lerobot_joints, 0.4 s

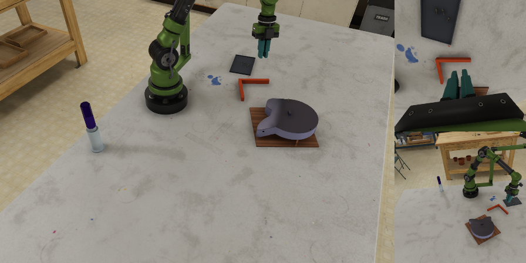R joints -53 25 -1 98 -32 73 90, 283 305 130, 10 -17 -98, 79 61 -2, 11. Camera 542 -841 811, -31 64 -70, 90 44 1
{"j1.pos": -53.2, "j2.pos": 24.6, "j3.pos": -0.7, "j4.pos": 98.0, "j5.pos": -31.9, "j6.pos": 73.2, "j7.pos": 90.3, "grip.pos": 12}

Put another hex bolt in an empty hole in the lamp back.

{"j1.pos": -53.3, "j2.pos": 28.8, "j3.pos": 15.8, "j4.pos": 94.0, "j5.pos": -41.9, "j6.pos": 78.2, "j7.pos": 106.6, "grip.pos": 12}
